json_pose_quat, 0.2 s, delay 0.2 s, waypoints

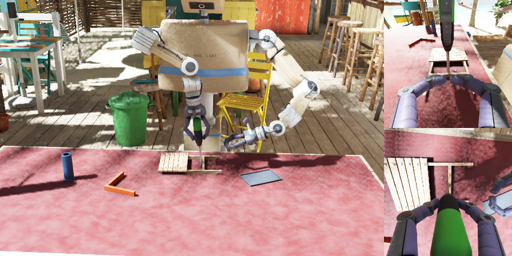R 323 -9 139, 4 14 -99, 0 99 14, 28, tips 0 -22 145, 0 22 146. L 321 101 104, 4 -94 -34, -100 -4 0, 4, tips 0 11 130, 0 -10 130. Base. Camera 1936 50 828, -93 -5 -37, -5 100 0
{"right": {"position": [0.323, -0.009, 0.139], "rotation": [0.019, 0.002, 0.997, 0.069], "gripper": 0.028, "thumb": [0.000, -0.022, 0.145], "index": [0.000, 0.022, 0.146]}, "left": {"position": [0.321, 0.101, 0.104], "rotation": [0.398, 0.590, -0.568, 0.414], "gripper": 0.004, "thumb": [0.000, 0.011, 0.130], "index": [0.000, -0.010, 0.130]}, "base": [0.000, 0.000, 0.000]}

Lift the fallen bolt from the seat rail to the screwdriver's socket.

{"right": {"position": [0.324, -0.015, 0.141], "rotation": [0.019, 0.002, 0.997, 0.071], "gripper": 0.014, "thumb": [0.000, 0.003, 0.134], "index": [0.000, -0.018, 0.123]}, "left": {"position": [0.321, 0.101, 0.103], "gripper": 0.005, "index": [0.000, -0.010, 0.131]}, "base": [0.000, 0.001, 0.000]}
